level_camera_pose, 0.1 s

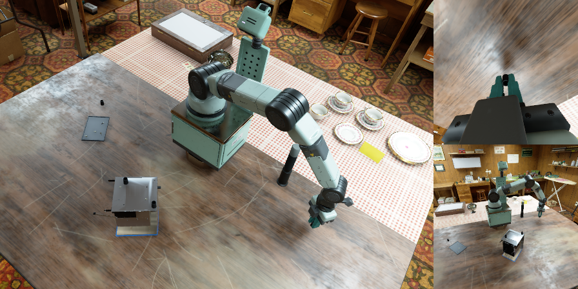R 482 1149 663, 0 100 0, -33 0 94, 14. Camera 1198, 8 75 66, 99 -10 0
R621787416500600500467500594014

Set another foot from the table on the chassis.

R616782415500600500473500596000
